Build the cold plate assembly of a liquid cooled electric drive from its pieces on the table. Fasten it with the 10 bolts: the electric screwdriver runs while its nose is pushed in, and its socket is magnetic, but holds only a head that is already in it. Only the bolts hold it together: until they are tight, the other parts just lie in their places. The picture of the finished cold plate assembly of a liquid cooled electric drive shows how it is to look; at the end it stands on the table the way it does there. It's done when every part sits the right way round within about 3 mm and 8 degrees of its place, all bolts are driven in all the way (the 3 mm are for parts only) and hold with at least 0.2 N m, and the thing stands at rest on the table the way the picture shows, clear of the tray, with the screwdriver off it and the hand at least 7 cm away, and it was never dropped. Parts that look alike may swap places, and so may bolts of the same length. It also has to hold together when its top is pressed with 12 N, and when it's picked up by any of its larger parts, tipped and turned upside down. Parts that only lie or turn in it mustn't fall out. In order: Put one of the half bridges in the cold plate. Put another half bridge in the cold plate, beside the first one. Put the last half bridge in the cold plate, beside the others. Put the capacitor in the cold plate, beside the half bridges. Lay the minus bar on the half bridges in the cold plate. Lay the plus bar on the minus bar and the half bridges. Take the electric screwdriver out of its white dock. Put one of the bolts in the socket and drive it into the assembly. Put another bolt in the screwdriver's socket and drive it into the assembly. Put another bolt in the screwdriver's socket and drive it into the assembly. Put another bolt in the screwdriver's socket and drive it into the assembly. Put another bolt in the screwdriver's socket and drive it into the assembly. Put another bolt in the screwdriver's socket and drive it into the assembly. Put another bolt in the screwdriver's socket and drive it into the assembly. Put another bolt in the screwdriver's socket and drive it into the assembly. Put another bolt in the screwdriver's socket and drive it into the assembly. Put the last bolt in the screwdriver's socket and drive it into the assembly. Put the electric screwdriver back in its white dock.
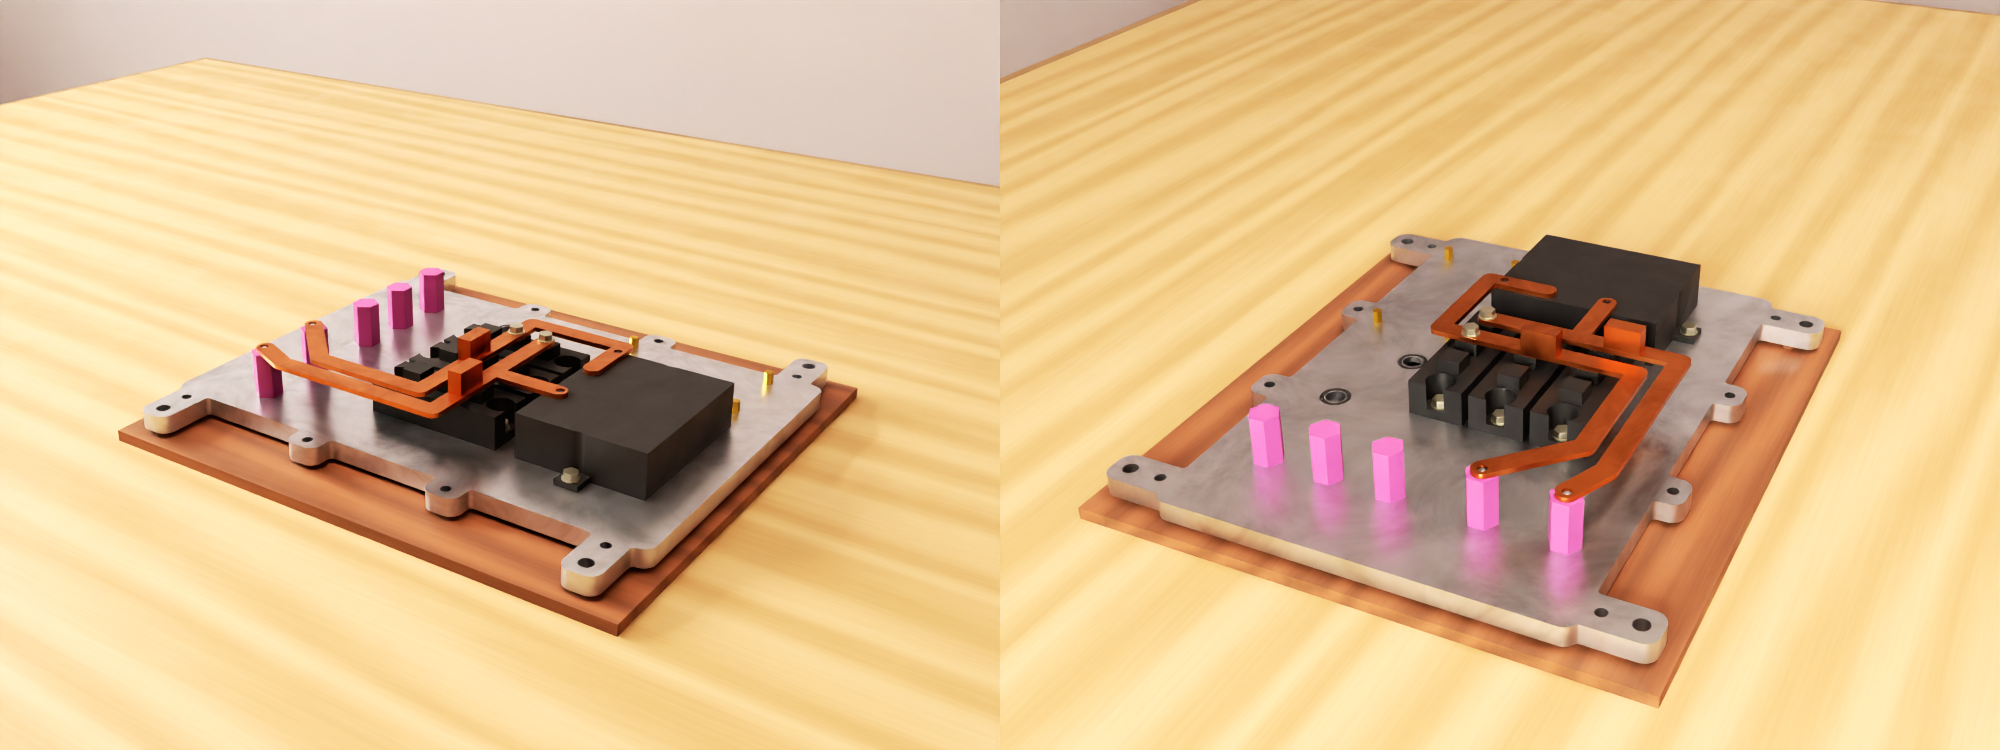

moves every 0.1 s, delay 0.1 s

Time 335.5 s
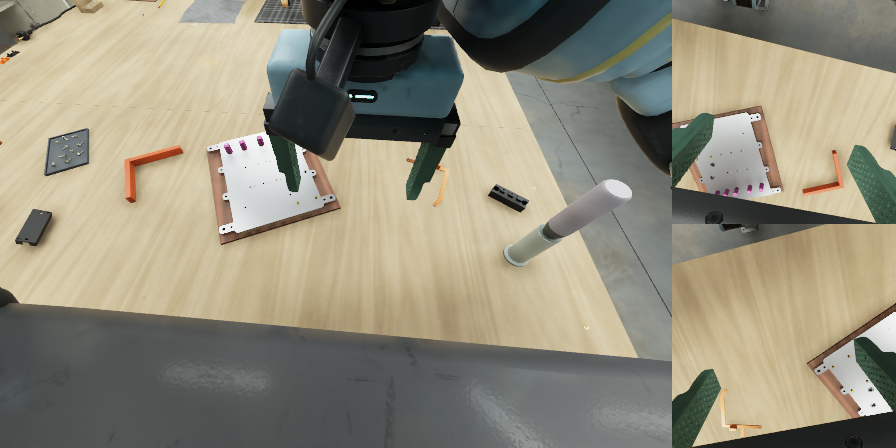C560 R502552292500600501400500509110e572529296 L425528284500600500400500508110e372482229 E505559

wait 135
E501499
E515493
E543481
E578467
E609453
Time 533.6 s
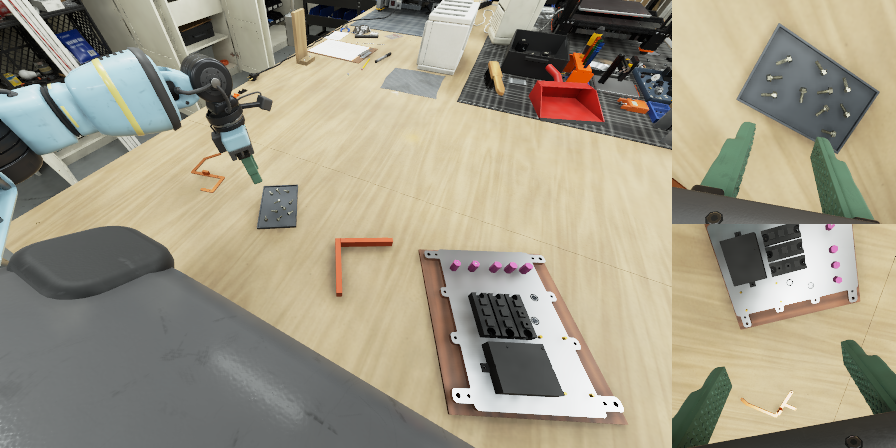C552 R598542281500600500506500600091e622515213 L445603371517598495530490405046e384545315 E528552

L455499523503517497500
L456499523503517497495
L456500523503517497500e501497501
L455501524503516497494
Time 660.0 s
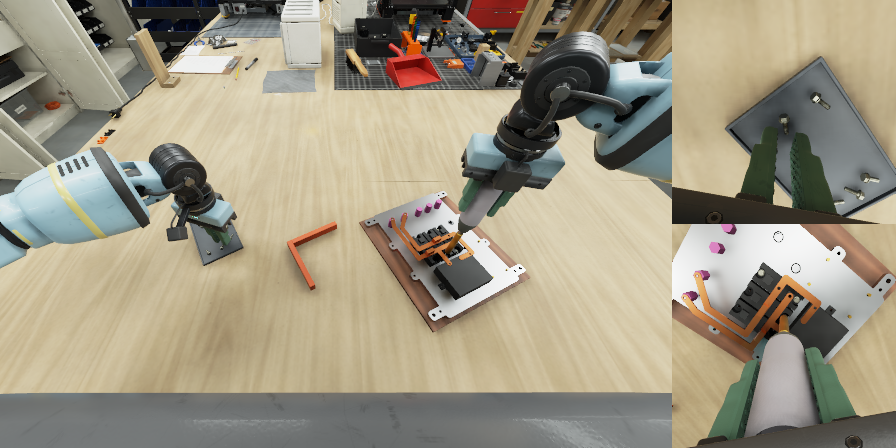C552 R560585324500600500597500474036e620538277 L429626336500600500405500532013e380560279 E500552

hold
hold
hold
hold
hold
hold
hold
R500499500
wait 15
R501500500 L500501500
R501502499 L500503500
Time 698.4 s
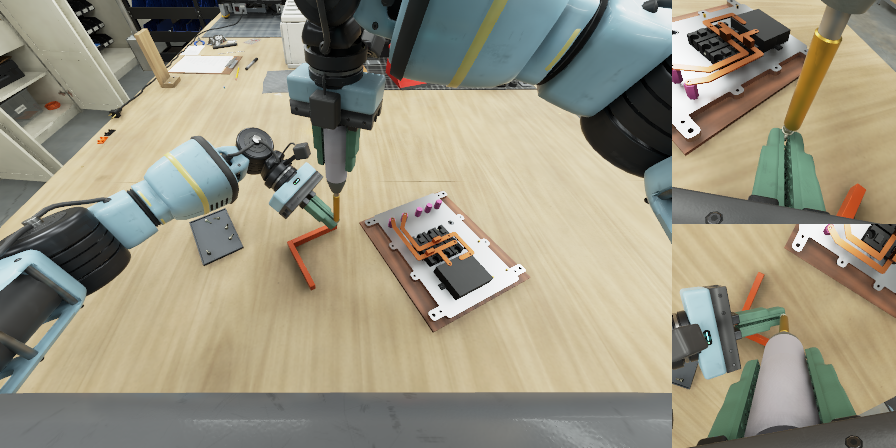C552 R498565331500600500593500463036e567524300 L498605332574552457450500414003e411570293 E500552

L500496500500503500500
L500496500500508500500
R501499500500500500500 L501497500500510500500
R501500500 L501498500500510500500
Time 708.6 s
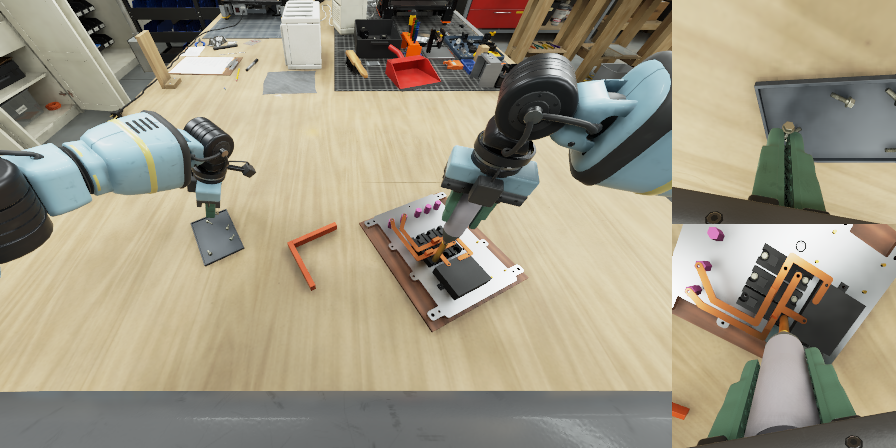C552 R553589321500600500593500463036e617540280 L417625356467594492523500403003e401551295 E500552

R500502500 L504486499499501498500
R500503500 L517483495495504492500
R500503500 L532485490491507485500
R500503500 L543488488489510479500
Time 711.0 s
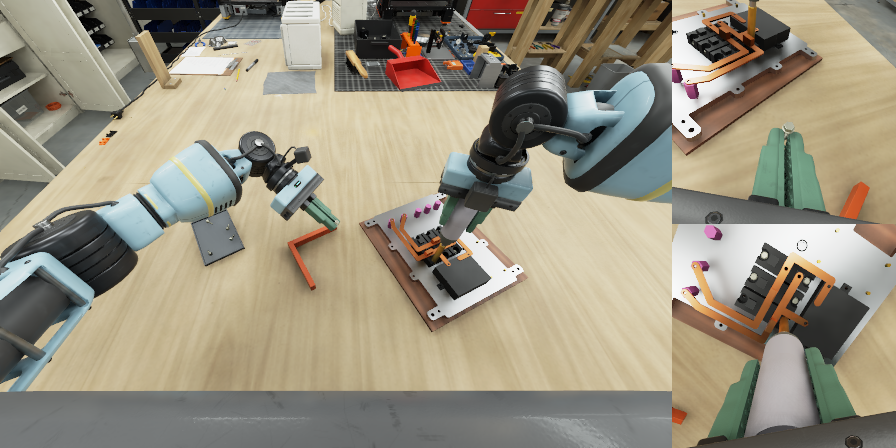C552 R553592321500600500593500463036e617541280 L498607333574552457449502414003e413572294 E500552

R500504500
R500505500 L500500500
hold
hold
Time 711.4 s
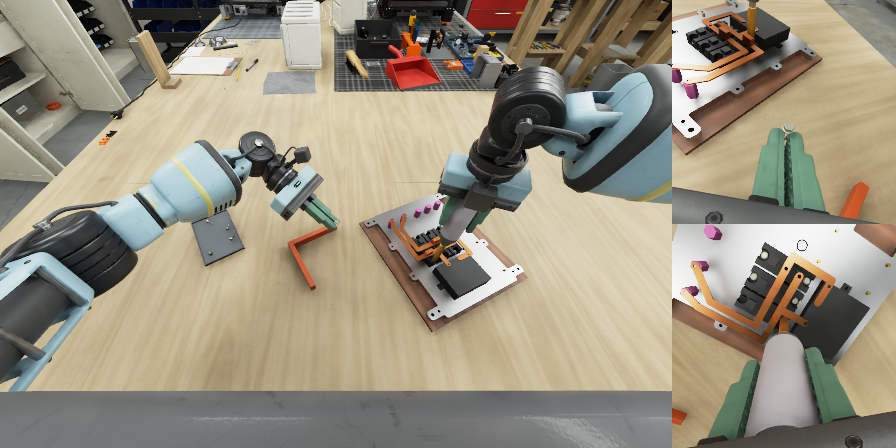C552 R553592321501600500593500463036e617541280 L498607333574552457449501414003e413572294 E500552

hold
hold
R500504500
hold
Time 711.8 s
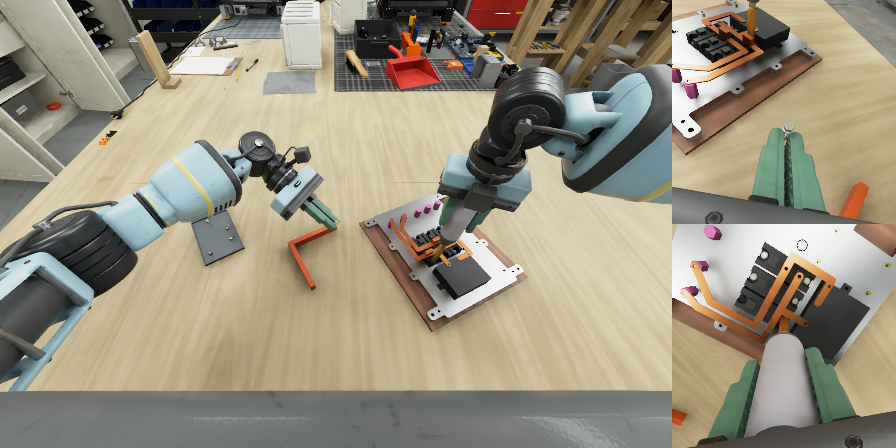C552 R553592321501600500593500463036e617541280 L498607333574552457449501414003e413572294 E500552

hold
hold
hold
hold
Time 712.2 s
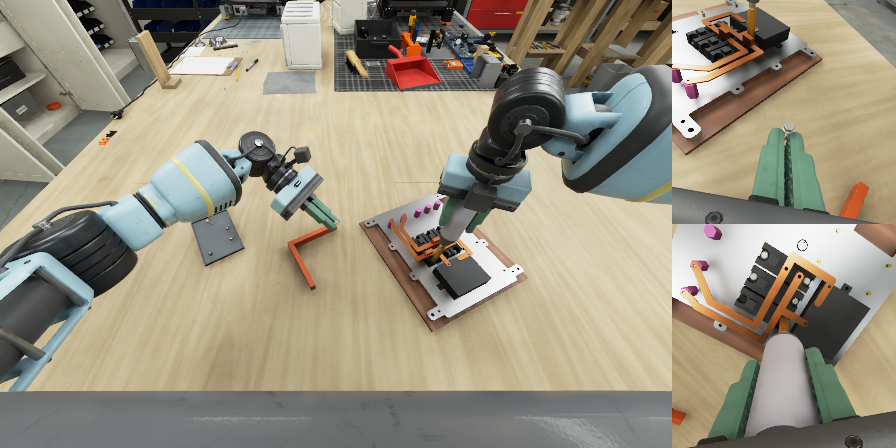C552 R553592321501600500593500463036e617542280 L498607333574552457449501414003e413572294 E500552

hold
hold
hold
R500504500
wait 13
R500500500
R500495500
R500489500
R500483499
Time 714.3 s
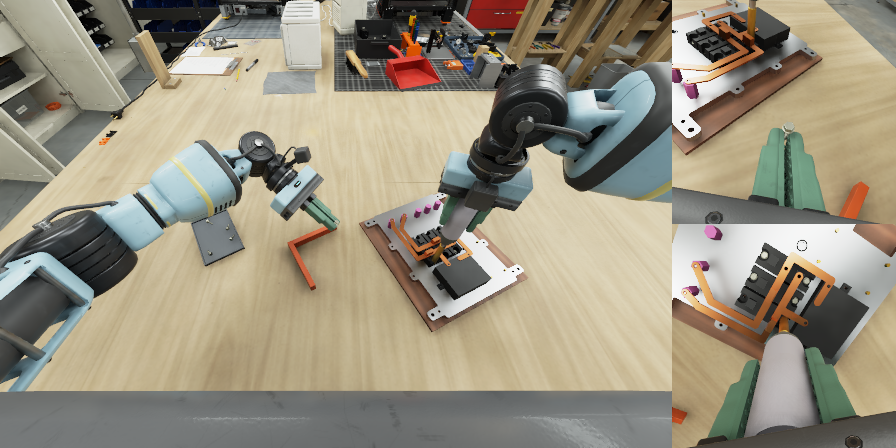C552 R553591321500600500593500463036e617541280 L498608333574552457449501414003e413572294 E500552

R500475499
R500471500
R492471502
R481473504
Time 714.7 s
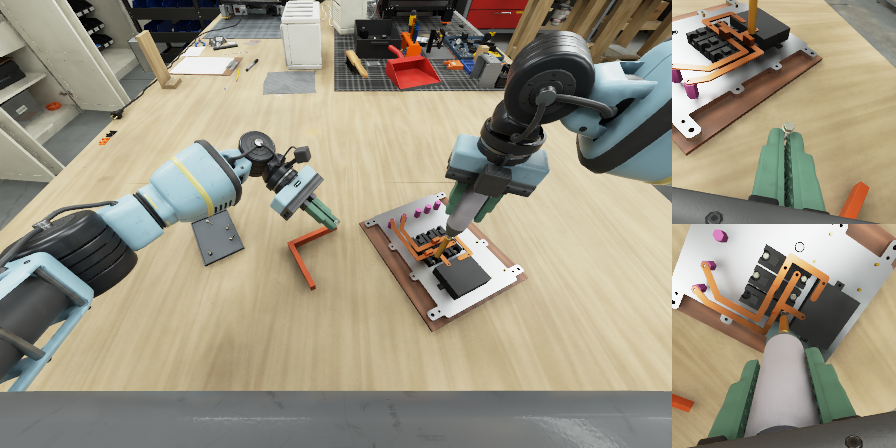C552 R552579321500600500593500463036e616536281 L498607333574552457449501414003e413572294 E500552

R468478506500501500500
R459482507e468486522
R455486508500501500500
R454487509500501500500
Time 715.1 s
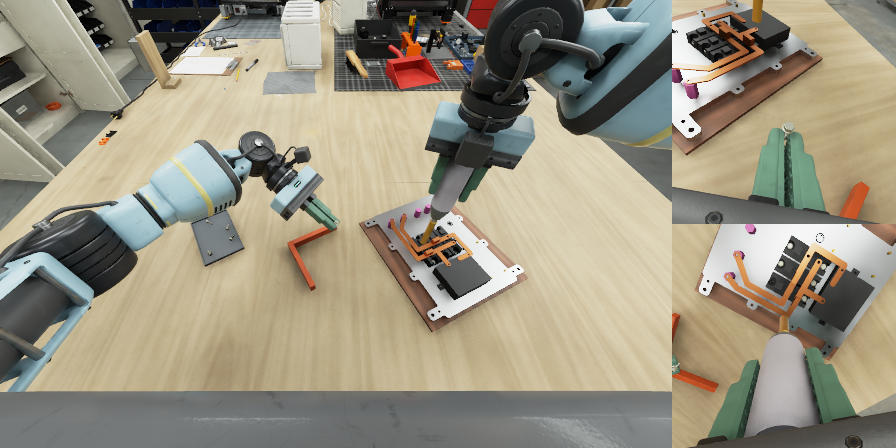C552 R536570324500600500592500462036e603530290 L498607332574552457449501414003e413572293 E500552

R454488510
R454489509501501500500
R455488509501502500500
R456487509
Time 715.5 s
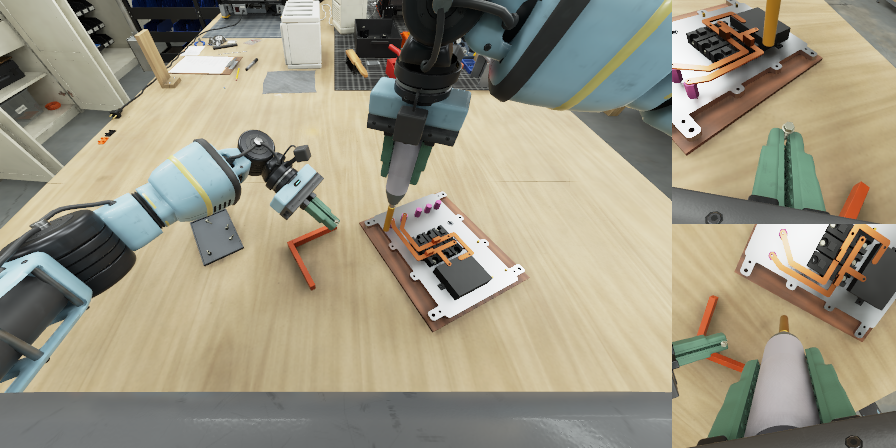C552 R518566328501600500592500460036e584526297 L498607332574552457449501414003e413572293 E500552

R459491508500501501500
R464496507500501501500
R474501505
R483504503
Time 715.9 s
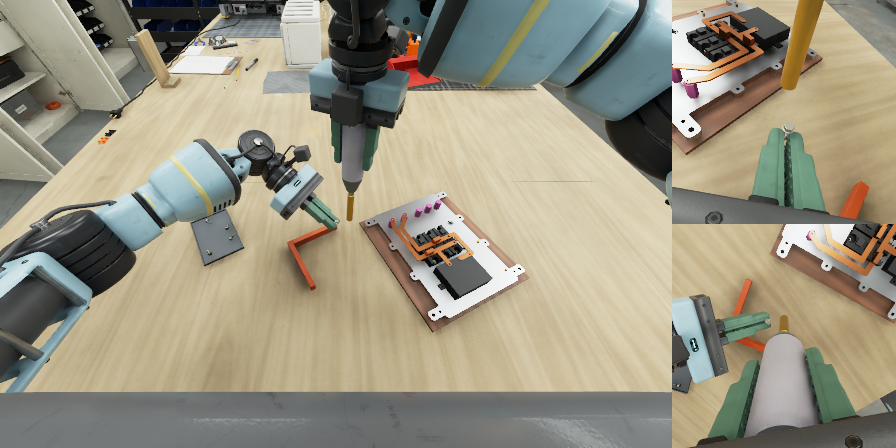C552 R501564331500600500591500459036e569525300 L498607332574552457449501414003e413572293 E500552

R492505502
R497504501
R500502500
hold
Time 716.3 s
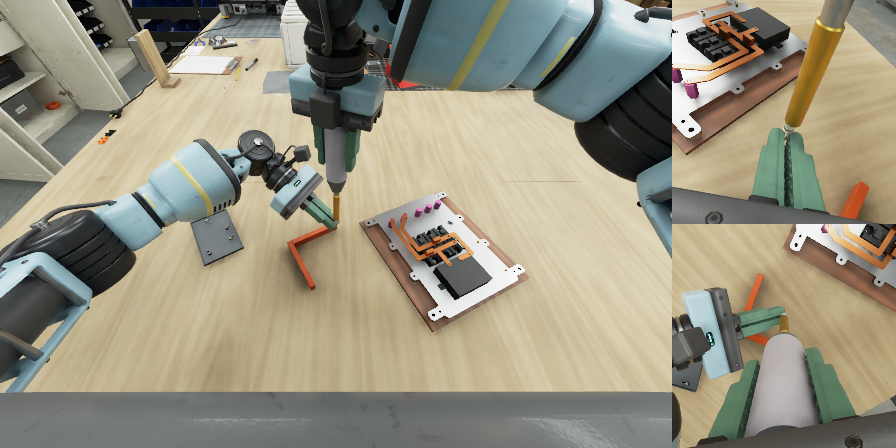C552 R498566332500600500591500459036e567526300 L498607332574552457449501414003e413572293 E500552

hold
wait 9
L499498499
L499495499
L499494499500502500500
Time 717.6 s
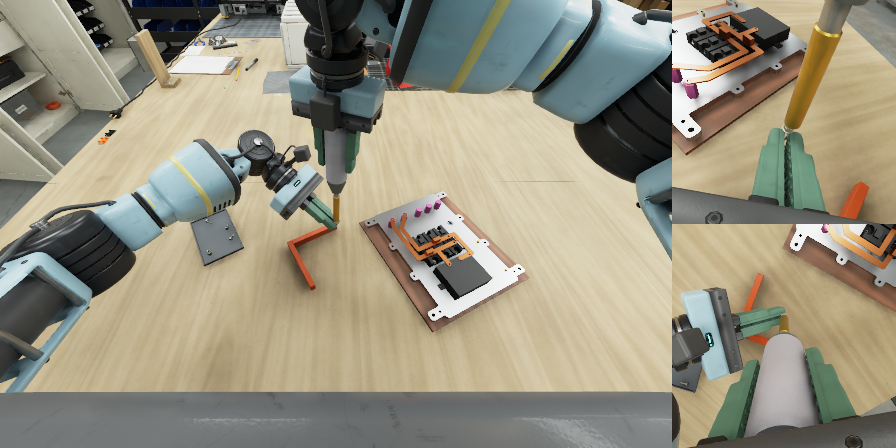C552 R498566332500600500591500459036e567526300 L498606332574552457449501414003e412571293 E500552

L499495499500505500500
L500496500500508500500
L501497500500510500500
L500499500500508500500
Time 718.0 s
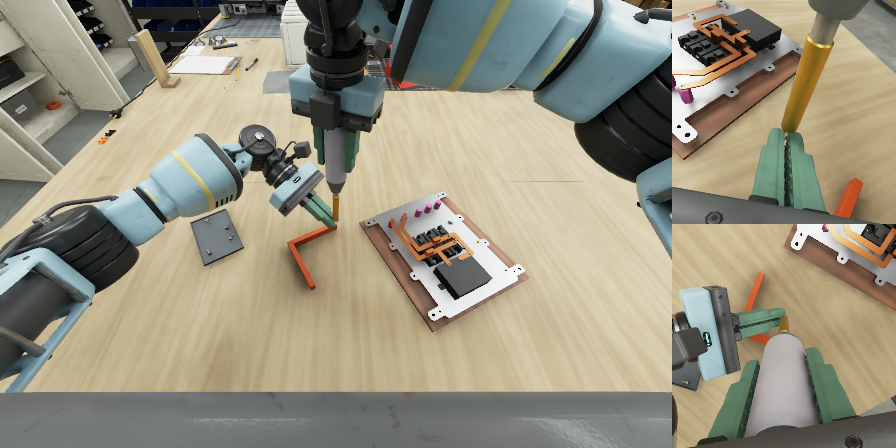C552 R498566332500600500591500459036e567526300 L497604332569552449440501420003e417569296 E500552

L500499500
hold
hold
hold
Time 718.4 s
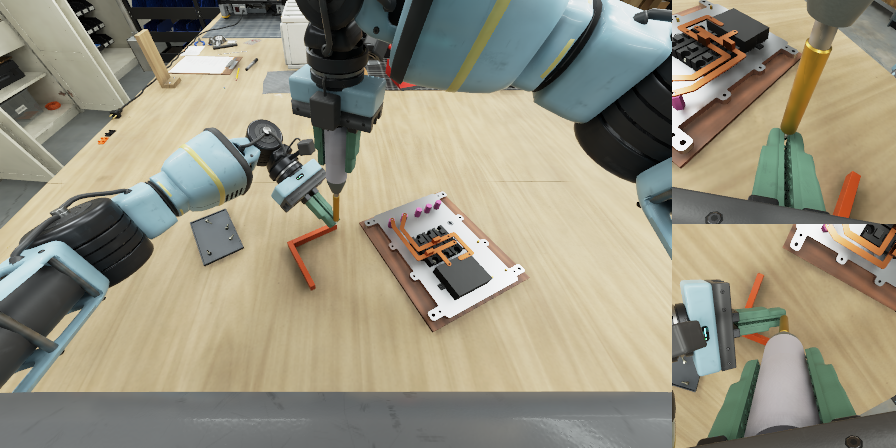C552 R498566332500600500591500459036e567526300 L498604332567552447438501422003e419569296 E500552

hold
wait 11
L500500500500500499515
L500500500500500499509
hold
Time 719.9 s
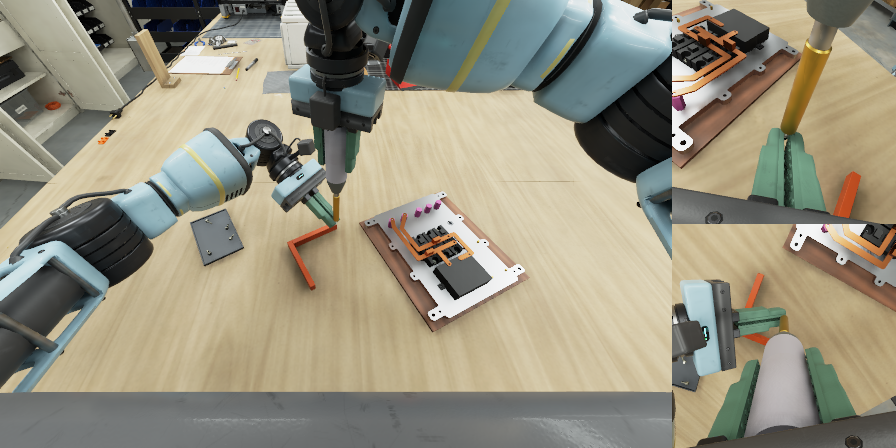C552 R498566332500600500591500459036e567526300 L498604332567552448438502422016e419569296 E500552

hold
L496501502
L490502508499500501500
R505499501 L481503511495495507500
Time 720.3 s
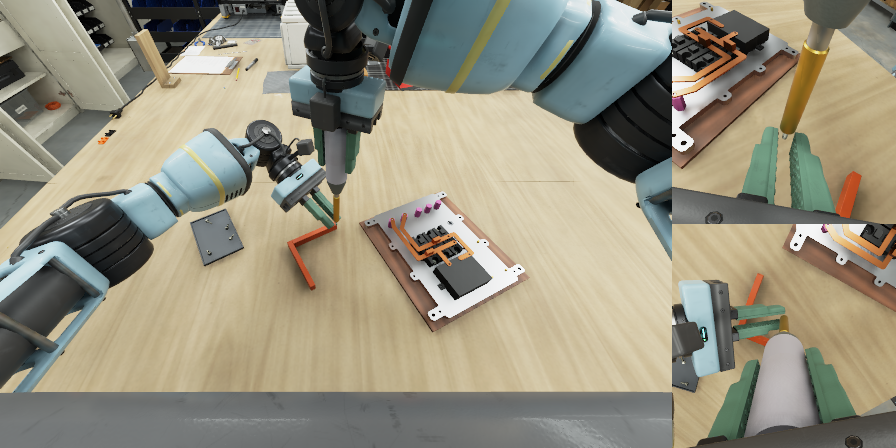C552 R498566332500600500591500459036e567526300 L495605334567552447438501422012e420569296 E500552

R513499502 L472504511489487518500
R525500502 L467505510485480526500
R538502502 L466505508483476529500
R548505503 L467506506482473530500
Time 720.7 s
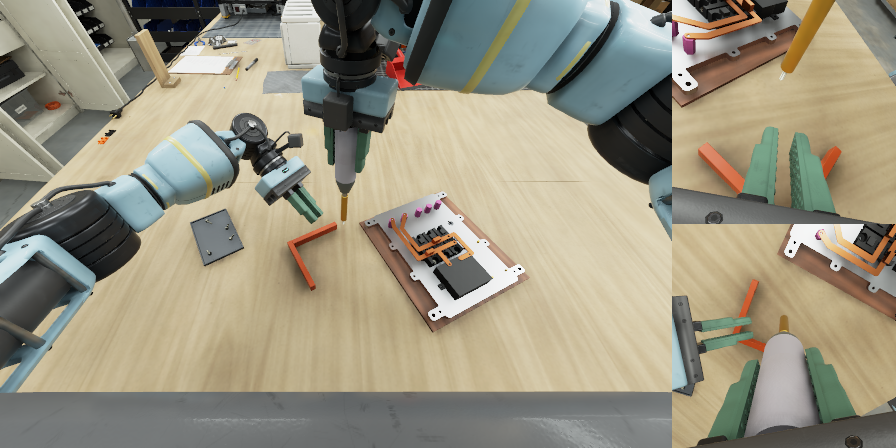C552 R506566332500600500591500459036e577527299 L484606338562562452460472413012e413564296 E500552

R552506505 L466505507483471530500
R553505505e542503487 L466506507484470528500e481481497
R552503505 L466506508486468527500
R549505504 L466506508487467526500
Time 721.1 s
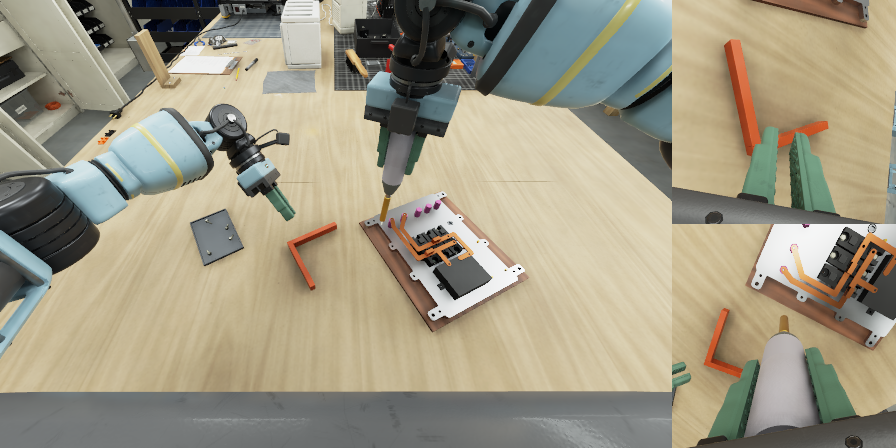C552 R531570335500600500591501459036e595530294 L468610341550577461525444421012e404557295 E500552

R544511503 L466507507488466526500
R533515502 L466507507489464525500
R518519501 L467506507491463523500
R506521501 L466506507492463522503
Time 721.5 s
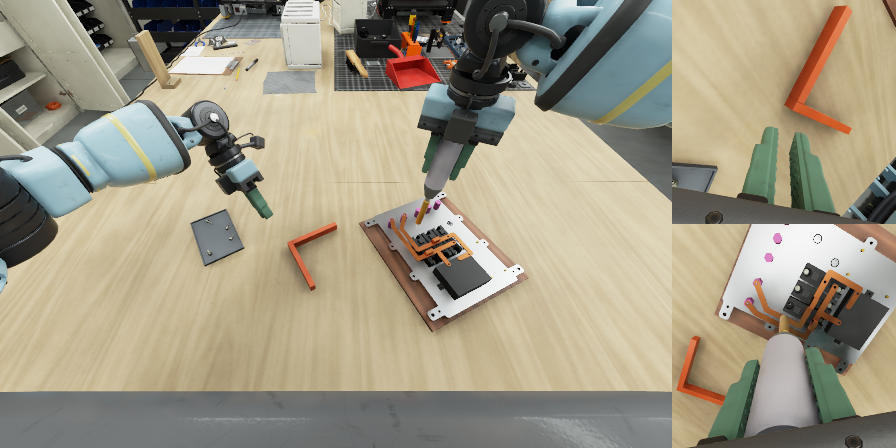C552 R545575336500600500591500459036e605534289 L455612344539587470573451452012e397551293 E500552

R501522500 L466505507493462521500
R500519500 L467505507495460520496
R500513499 L467504507497459519500
R500506500 L467505506498459517500
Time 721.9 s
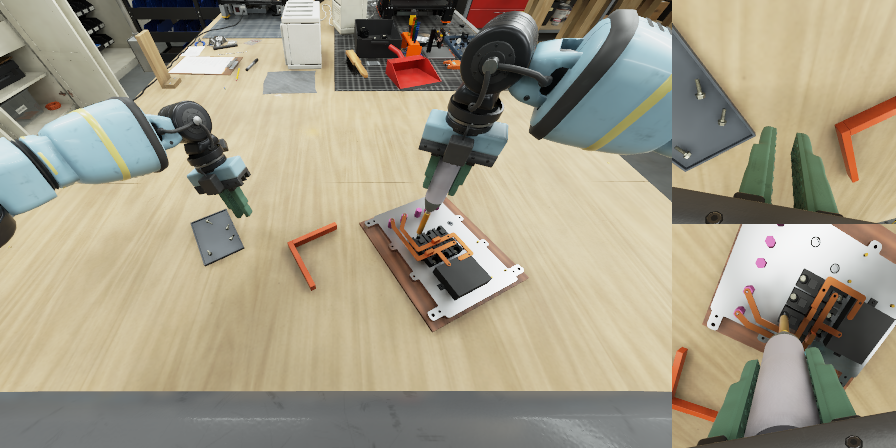C552 R546585336500600500591500459036e606538289 L439615348523596482597479514010e391546290 E500552

R500504500 L467505507500459516500e490488494
R500503500 L467508507501458515500
L468508507503458514500
L469514505504461512500
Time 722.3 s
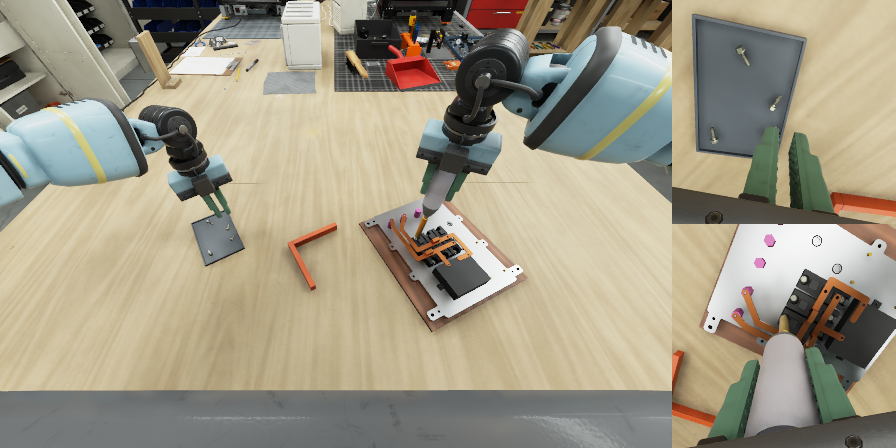C552 R546587336500600500591500459036e606539289 L426618351510599492577497563010e387544288 E500552

L473518506505467509500
L481521504503478506500
L491519502501490503500
L498513501
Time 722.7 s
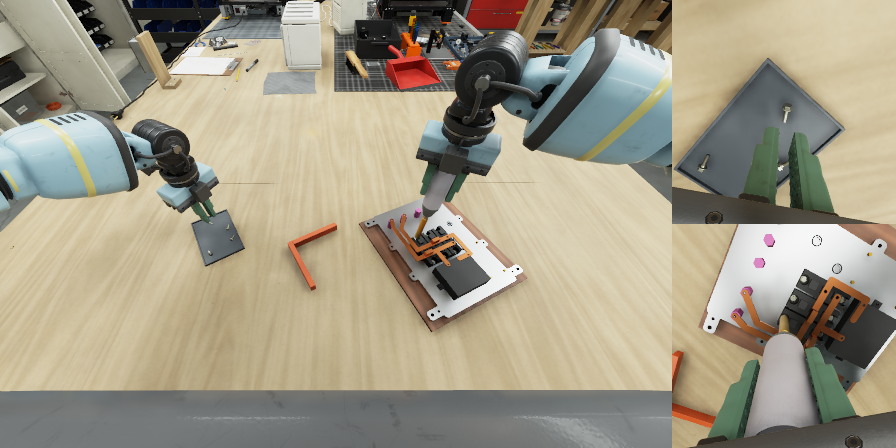C552 R546587336500600500591500459036e606539289 L416626353500600500545500589010e386546287 E500552

hold
hold
L501500499
hold
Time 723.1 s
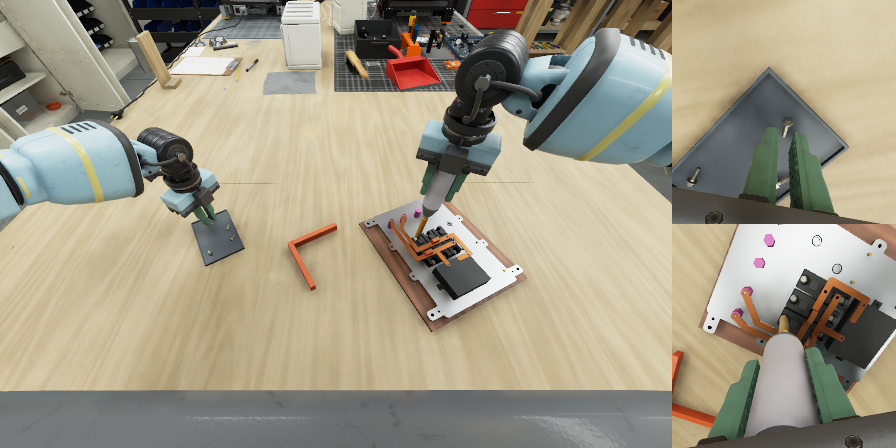C552 R546587336500600500591500459036e606539289 L416628353500600500545500589010e386547287 E500552

hold
hold
hold
hold
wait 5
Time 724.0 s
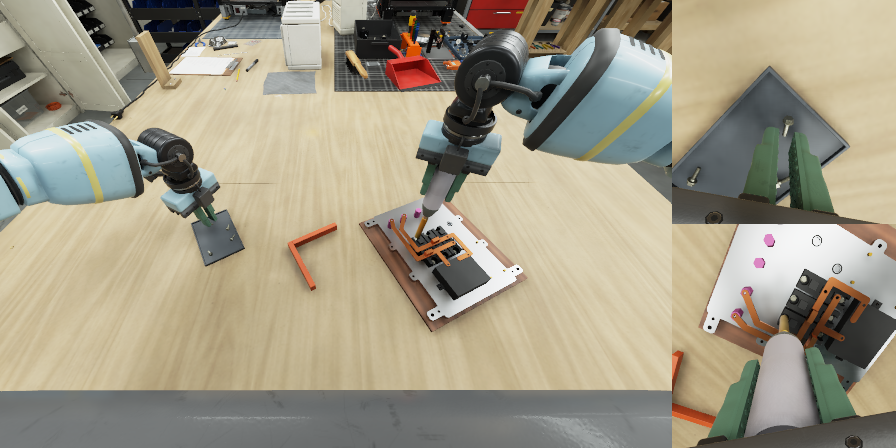C552 R546587336500600500591500459036e606539289 L416628353500600500545500589010e386547287 E500552

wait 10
R500500500 L500501500
R500502500 L500503500
R500503500 L500505500
R500502500 L500505500
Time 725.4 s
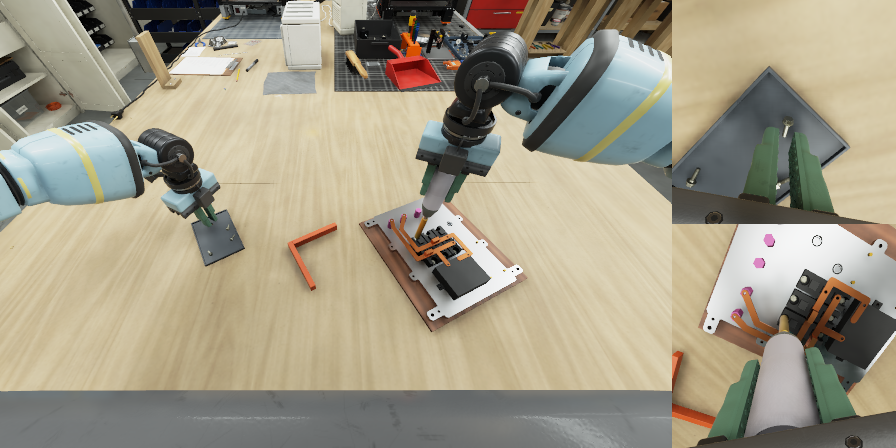C552 R546588336500600500591500459036e606540289 L416630353500600500545500589010e387547287 E500552

L500505500
L500505500
R500499500 L500504500
hold
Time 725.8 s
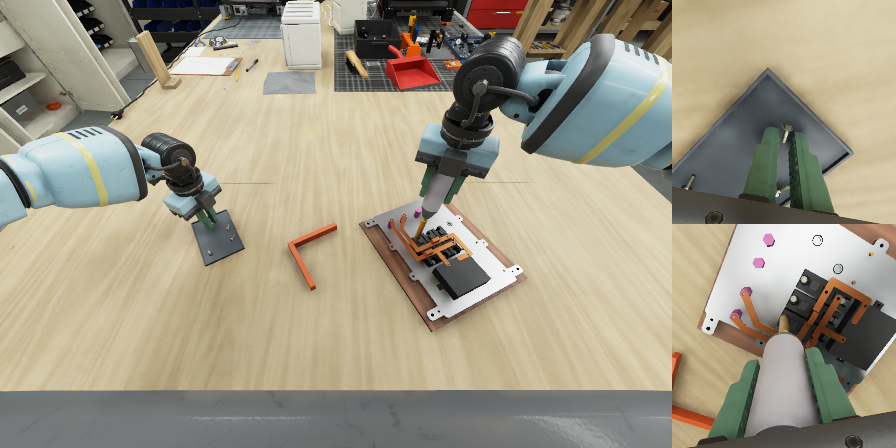C552 R546589336500600500591500459036e606540289 L416632353500600500545501589010e387548288 E500552

L499501500501499500490
hold
L499501500500500500500
L500501500
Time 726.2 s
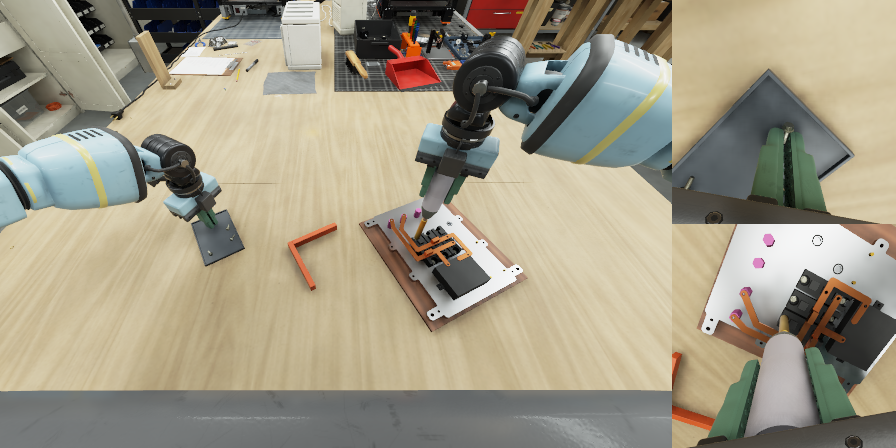C552 R546589336500600500591500459036e606540289 L416632353500600500544500590003e387548287 E500552

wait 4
L500500500
L500496500
L500491500
R500499500501500500500 L500488500
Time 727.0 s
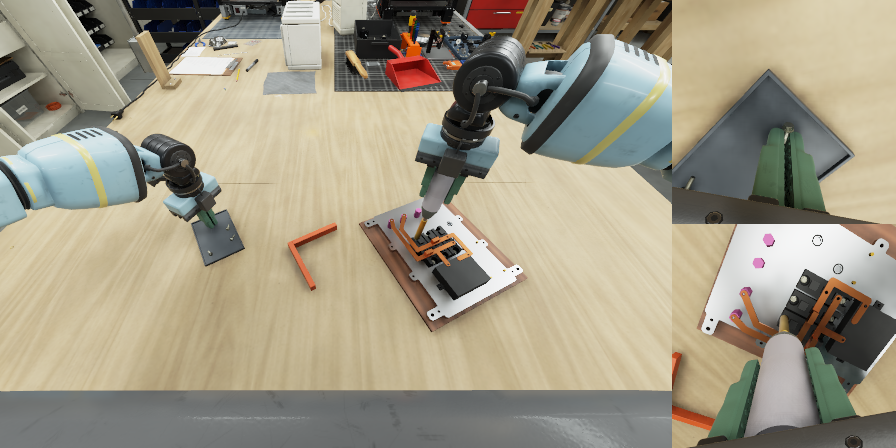C552 R546589336500600500591500459036e606540289 L416630353500600500545500589003e386547287 E500552

L501489499
R500499500 L500494499
L500498500
hold
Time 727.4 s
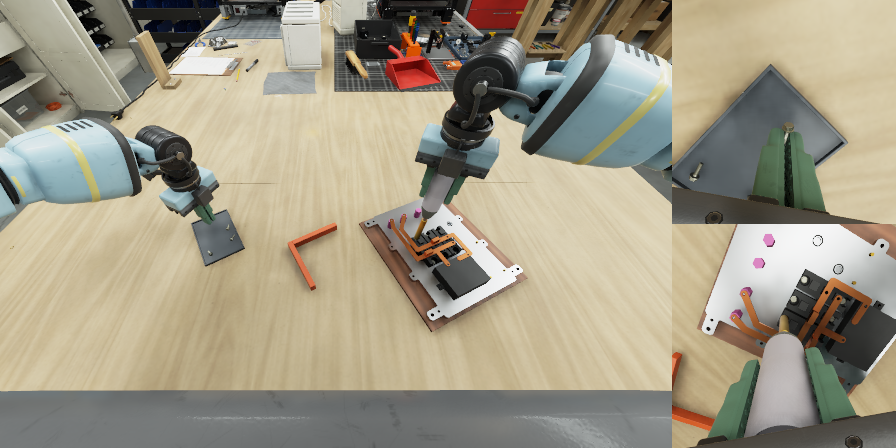C552 R546589336500600500591500459036e606540289 L416627353500600500545500589003e386546287 E500552

hold
hold
hold
hold
hold
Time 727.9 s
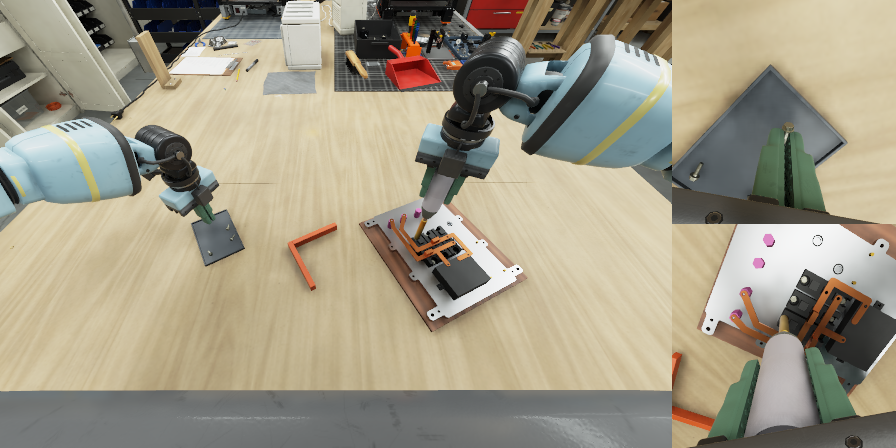C552 R546589336500600500591500459036e606540289 L416627353500600500545500589003e386546287 E500552

hold
hold
L500499500
R500500500 L501492500500502499500
R500502500 L504484499499505498500
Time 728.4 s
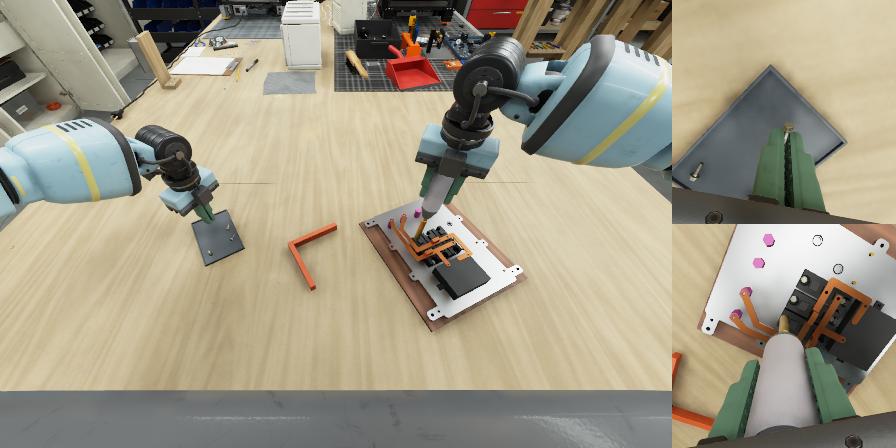C552 R546589336500600500591500459036e606540289 L417626353500600500546500589003e386545287 E500552

R500503500 L514481495497516493500e498492500
R500503500e500500500 L525484491496530488500
R500502500 L530488489496538484500
R500503500 L532490489497539482500
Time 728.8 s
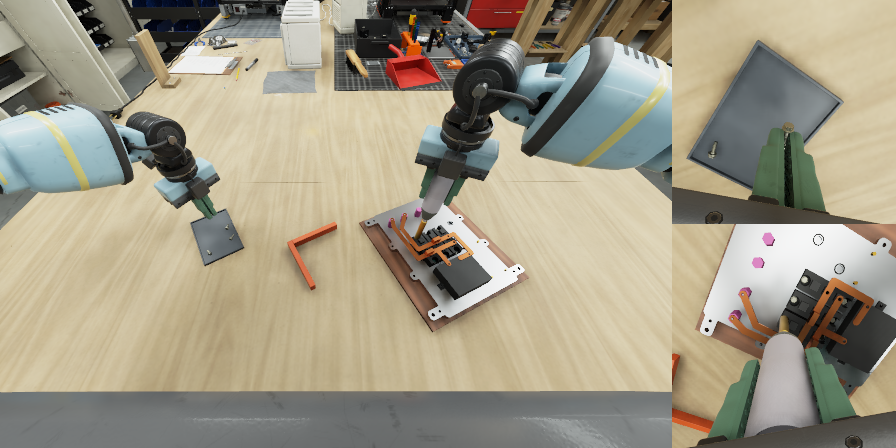C552 R546590336500600501591500459036e606540289 L426618350515599493575494565003e386543287 E500552

R500506500 L531496488499539481500
R500504500 L532494491502538479500
R500505500 L532494491504538477500
L531495491506537476500
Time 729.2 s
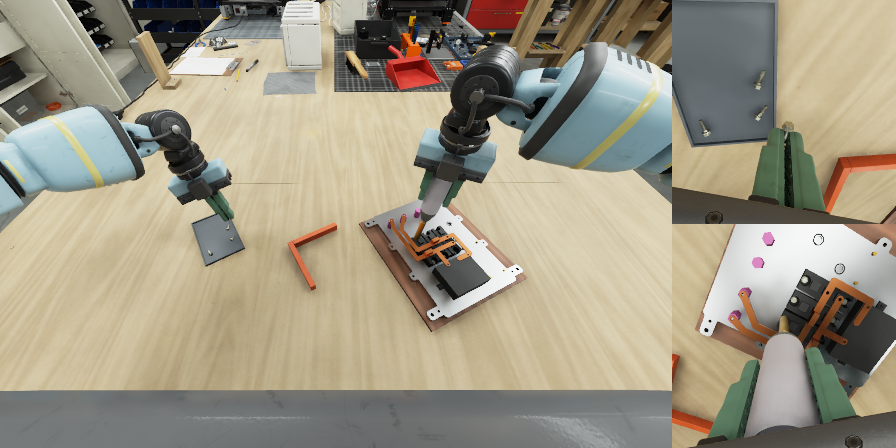C552 R546591336500600501591500459036e606541289 L440616345536591479593467515003e388549288 E500552

R500504500 L531495491509535475500
R500504500 L532496491511533475500
L532496492512532474500
R500505500 L532496493514531472500
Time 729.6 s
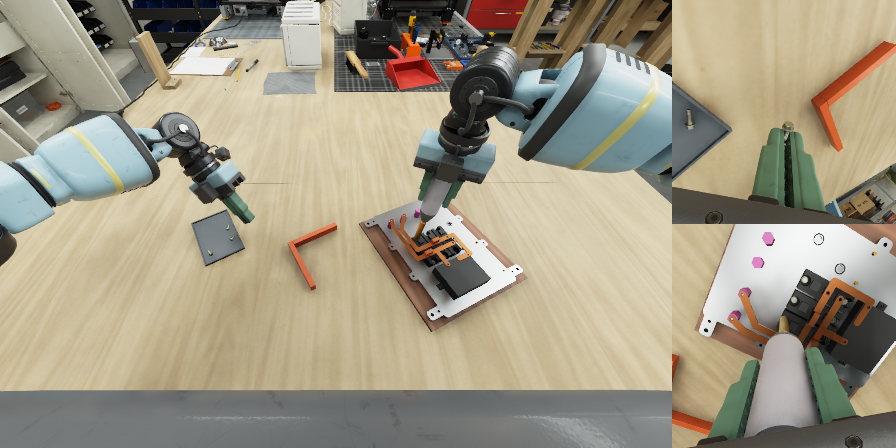C552 R546591336500600501591500459036e606541289 L453614341555577469569437464003e392557289 E500552

L533497493516529471500
L534498493517528470500
L536498494519525470500
R501505500 L536499495520523469500
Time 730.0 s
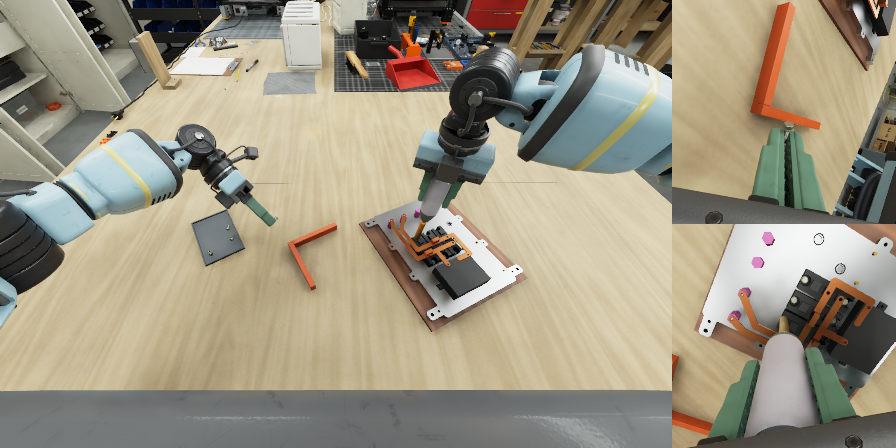C552 R546592336500600501591500459036e606541289 L466613338569561460522430432003e399567291 E500552

L537499495521521468500
R500505500 L538498494522519467500
L538497494524516467500
L538497494524513467500
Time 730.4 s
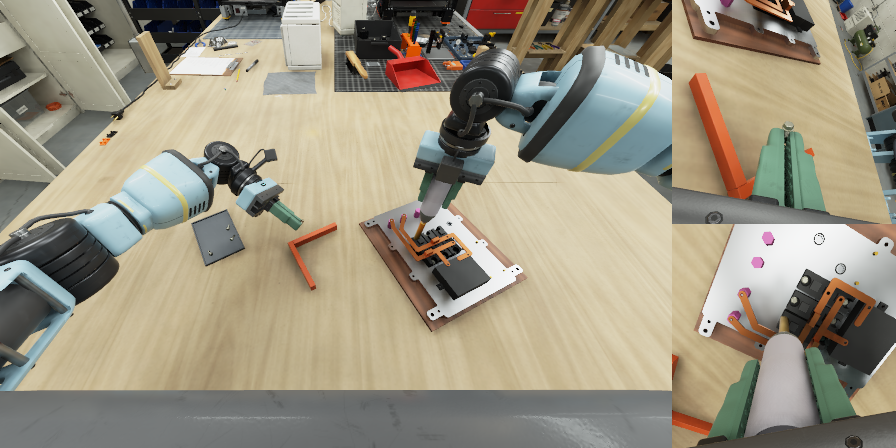C552 R546592336500600501591500459036e606541289 L482612336580538454470458414003e411577291 E500552

L536496494521510472500
R500505500 L532494493517507478500
L522494494510503487500
L512495496503501495500
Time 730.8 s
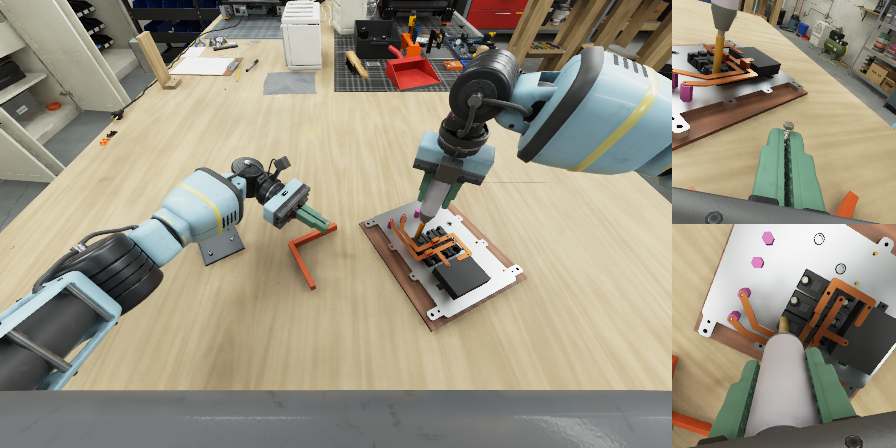C552 R546592336500600501591500459036e606541289 L497610333585519451450500413003e420583291 E500552

L504495499
L502496500
R500505500 L501497501
hold
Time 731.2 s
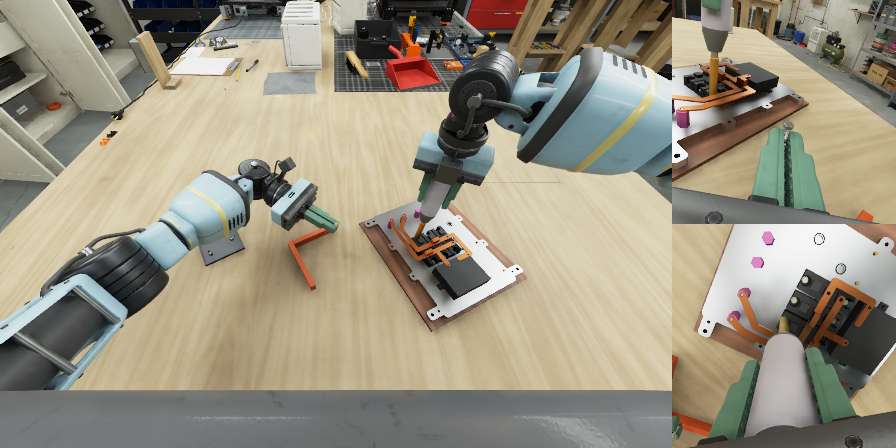C552 R546592336500600501591500459036e606541289 L498608332585519451450500413003e420582291 E500552

hold
hold
hold
hold
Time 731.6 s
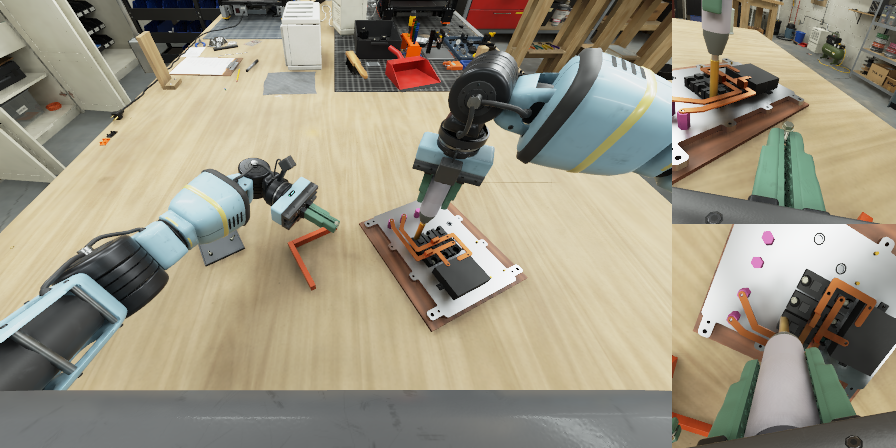C552 R546593336500600501591500459036e606541289 L498607332585519451450500413003e420582291 E500552

hold
hold
hold
hold
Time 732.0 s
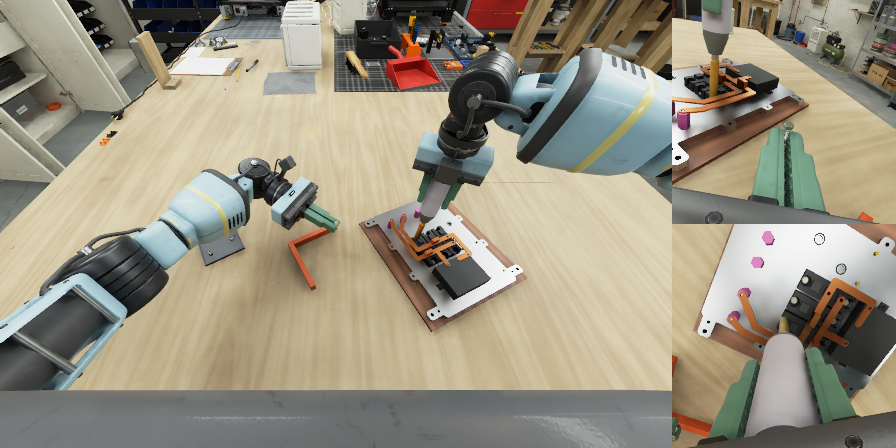C552 R546593336500600501591500459036e606541289 L498607332585519451450500413003e420582291 E500552

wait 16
R500500500
R500495500
R500489500
R500482501
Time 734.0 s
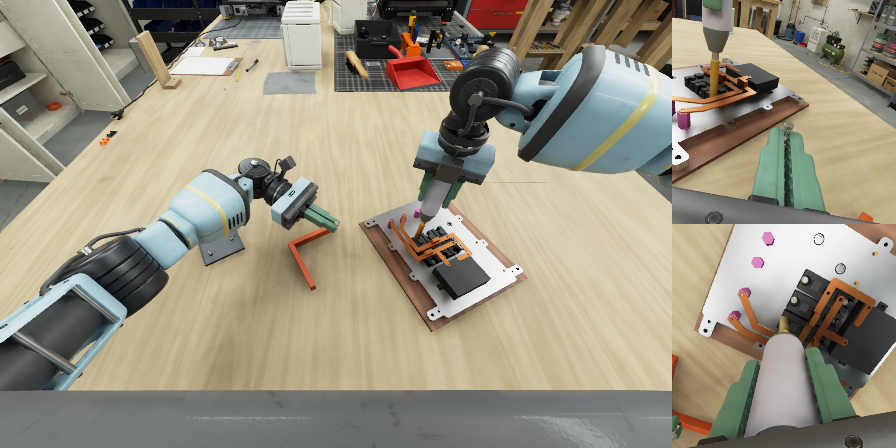C552 R546591336500600501591500459036e606541288 L498608332585519451450500413003e420582290 E500552

R500473501
R498471500
R490471499
R478473499
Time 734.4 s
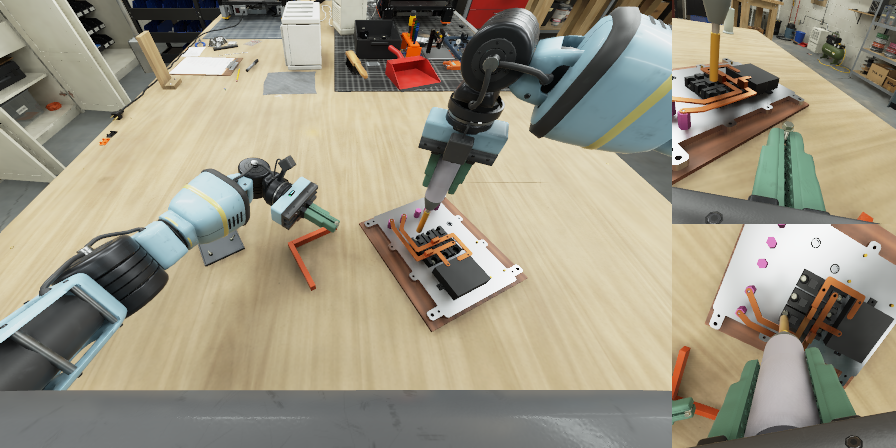C552 R544579336500600501591501459036e605536290 L498607332585519451450500413003e420582291 E500552

R465477498
R457482496
R454485495
R454485494e465487512
